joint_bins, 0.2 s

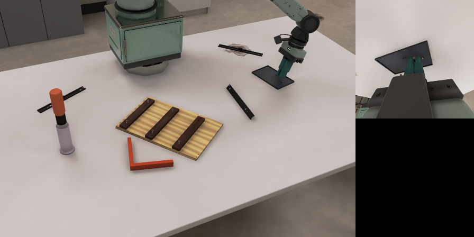R joints -58 80 3 47 -13 69 -25, 328 459 31, 0 -31 -95, 100 1 0, 6. Camera 1382 -508 884, -70 34 -63, 42 91 2

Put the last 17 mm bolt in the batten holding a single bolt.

126 118 129 151 113 109 99 0
